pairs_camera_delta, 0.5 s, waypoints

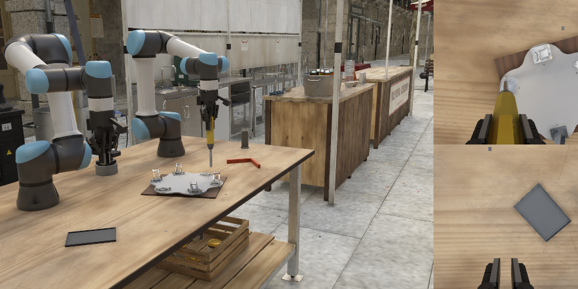R -358 37 1393, 1 97 22, -51 20 -84, 12. L -28 -86 1853, 2 97 24, -44 22 -87, 29. Camera 576, -2 -97 -23

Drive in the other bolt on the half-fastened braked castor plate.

R: position x=+0 y=+0 z=+0 | L: position x=-43 y=-14 z=+1 rotation rx=+0.1 ry=+0.0 rz=+0.1 grip=-14
